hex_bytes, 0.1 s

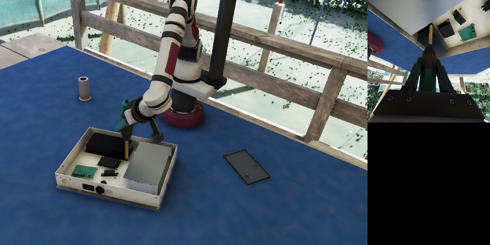R -122 620 818, -41 76 51, -79 0 -62, 34. Camera 768, 6 58 81, 100 -9 0

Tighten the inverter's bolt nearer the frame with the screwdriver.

801800810800800800FFF
